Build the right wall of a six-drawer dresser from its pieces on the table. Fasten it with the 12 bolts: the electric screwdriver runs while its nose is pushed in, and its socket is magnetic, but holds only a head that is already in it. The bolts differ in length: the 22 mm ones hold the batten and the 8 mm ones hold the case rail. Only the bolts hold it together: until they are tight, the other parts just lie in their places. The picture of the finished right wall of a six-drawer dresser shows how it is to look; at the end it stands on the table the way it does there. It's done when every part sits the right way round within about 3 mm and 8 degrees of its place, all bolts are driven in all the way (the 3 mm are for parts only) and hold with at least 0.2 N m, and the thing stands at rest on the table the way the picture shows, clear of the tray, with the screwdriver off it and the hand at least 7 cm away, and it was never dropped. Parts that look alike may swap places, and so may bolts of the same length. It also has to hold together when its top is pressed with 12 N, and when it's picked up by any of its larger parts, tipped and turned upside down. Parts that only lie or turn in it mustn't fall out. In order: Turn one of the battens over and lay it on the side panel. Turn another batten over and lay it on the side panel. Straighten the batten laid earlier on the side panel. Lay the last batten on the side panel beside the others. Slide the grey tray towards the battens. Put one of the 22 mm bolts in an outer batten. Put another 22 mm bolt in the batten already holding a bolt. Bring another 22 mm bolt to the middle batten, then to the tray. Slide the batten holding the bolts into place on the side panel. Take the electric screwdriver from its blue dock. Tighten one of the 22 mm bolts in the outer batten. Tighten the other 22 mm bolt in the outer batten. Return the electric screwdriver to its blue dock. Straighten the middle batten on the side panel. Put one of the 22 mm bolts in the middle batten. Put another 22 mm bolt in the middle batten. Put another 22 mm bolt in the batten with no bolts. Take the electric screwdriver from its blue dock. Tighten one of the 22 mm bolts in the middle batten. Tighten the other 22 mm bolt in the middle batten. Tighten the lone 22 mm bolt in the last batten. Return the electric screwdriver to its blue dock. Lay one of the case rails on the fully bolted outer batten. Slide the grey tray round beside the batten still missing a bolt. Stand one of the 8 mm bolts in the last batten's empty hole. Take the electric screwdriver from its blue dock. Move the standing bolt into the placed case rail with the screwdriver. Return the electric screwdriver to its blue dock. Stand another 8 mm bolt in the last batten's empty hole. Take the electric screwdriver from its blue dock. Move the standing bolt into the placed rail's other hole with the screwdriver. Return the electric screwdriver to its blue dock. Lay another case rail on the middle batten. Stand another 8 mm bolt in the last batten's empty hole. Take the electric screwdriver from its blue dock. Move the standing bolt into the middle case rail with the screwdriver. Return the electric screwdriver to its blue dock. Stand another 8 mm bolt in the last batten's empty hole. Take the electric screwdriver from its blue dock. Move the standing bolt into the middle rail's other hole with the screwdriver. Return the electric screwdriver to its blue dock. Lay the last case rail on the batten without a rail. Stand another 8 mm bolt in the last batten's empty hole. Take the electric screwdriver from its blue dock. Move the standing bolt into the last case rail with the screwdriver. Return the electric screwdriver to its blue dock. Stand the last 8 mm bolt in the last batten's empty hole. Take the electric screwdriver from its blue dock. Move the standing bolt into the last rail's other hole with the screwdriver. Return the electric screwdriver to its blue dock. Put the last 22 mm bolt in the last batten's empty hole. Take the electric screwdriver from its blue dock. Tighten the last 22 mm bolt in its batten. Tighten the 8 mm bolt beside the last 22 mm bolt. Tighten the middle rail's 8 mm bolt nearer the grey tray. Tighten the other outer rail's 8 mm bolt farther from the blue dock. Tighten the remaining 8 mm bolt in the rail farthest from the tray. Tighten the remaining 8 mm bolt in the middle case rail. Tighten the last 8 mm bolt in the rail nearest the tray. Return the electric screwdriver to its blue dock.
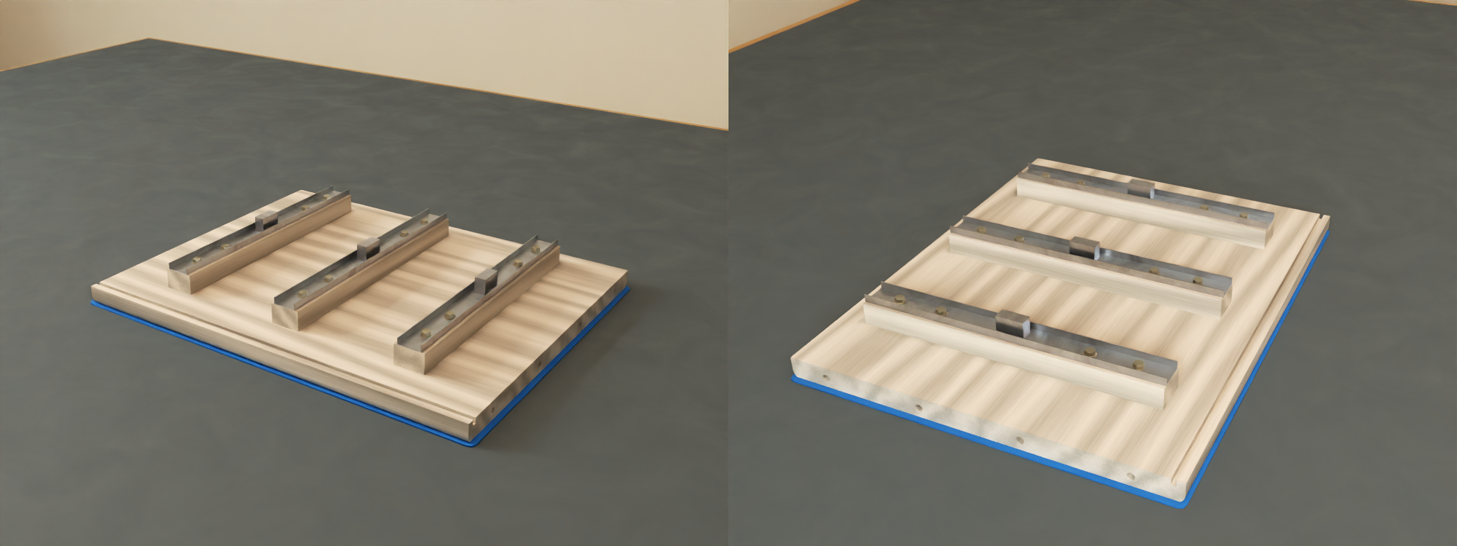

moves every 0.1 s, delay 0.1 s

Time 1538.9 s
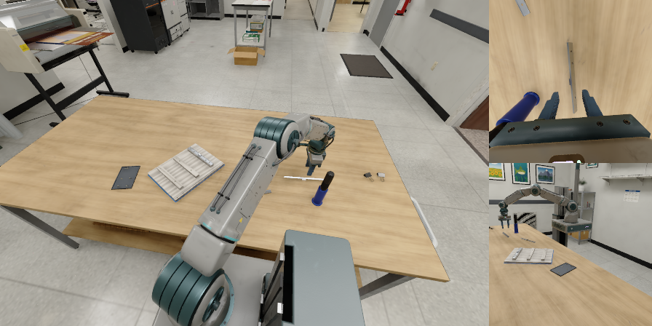C546 R574677405499600500508500600044e519580349 E420547

R500500500
hold
hold
hold
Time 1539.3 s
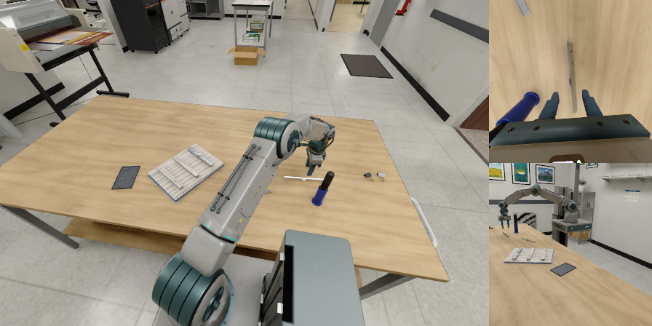C546 R574677405499600500508500600044e519580349 E420547

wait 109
R500500500500500500497
R499502501500500500507
R496505502
R492511505
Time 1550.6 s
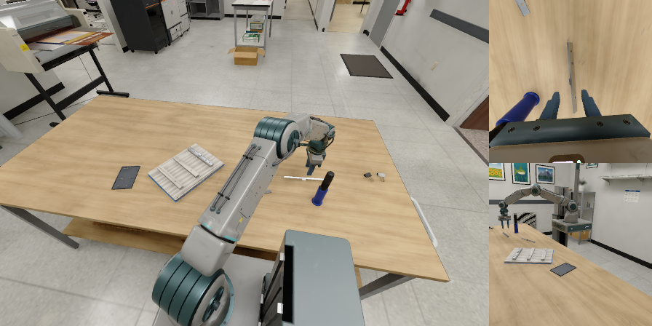C546 R574677406499600500508500600041e519580349 E420547

R489516507
R487521508
R487522508
R490521507500501499500
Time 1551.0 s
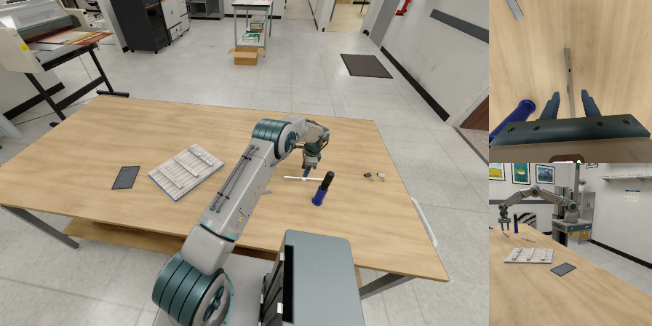C546 R569684408499600500508500600041e517584352 E420547

R494519506
R497515504500500500500
R499511503
R500505504
